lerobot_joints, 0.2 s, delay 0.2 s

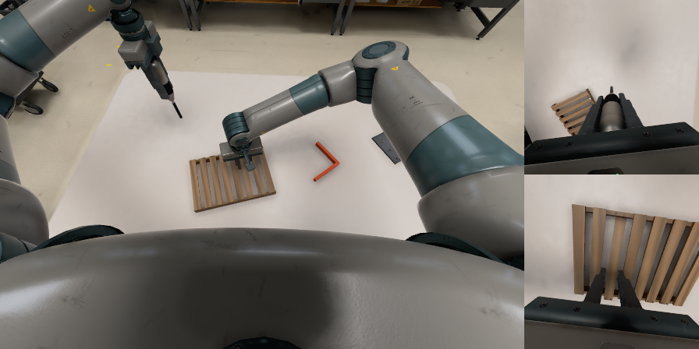R joints 79 4 -113 106 -116 72 -84, 461 81 50, 12 3 -99, -25 97 0, 28. L joints 76 50 -68 100 -97 102 -44, 615 326 263, -1 0 -100, 100 -3 -1, 36. Torso joints 768. Base. Camera 117 4 710, 42 1 -91, 2 -100 0
{"right_j1.pos": 78.8, "right_j2.pos": 4.0, "right_j3.pos": -112.8, "right_j4.pos": 106.0, "right_j5.pos": -115.9, "right_j6.pos": 71.7, "right_j7.pos": -84.5, "right_grip.pos": 22, "left_j1.pos": 75.6, "left_j2.pos": 49.6, "left_j3.pos": -68.2, "left_j4.pos": 99.8, "left_j5.pos": -97.4, "left_j6.pos": 102.1, "left_j7.pos": -43.8, "left_grip.pos": 28, "t1.pos": 767.6, "forward.pos": 0.0, "left.pos": 0.0, "turn_left.pos": 0.0}

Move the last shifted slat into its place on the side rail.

{"right_j1.pos": 77.7, "right_j2.pos": 3.6, "right_j3.pos": -113.4, "right_j4.pos": 104.5, "right_j5.pos": -116.8, "right_j6.pos": 70.9, "right_j7.pos": -84.9, "right_grip.pos": 22, "left_j1.pos": 75.7, "left_j2.pos": 49.6, "left_j3.pos": -68.2, "left_j4.pos": 99.8, "left_j5.pos": -97.3, "left_j6.pos": 102.2, "left_j7.pos": -43.8, "left_grip.pos": 0, "t1.pos": 767.7, "forward.pos": 0.0, "left.pos": 0.0, "turn_left.pos": 0.0}
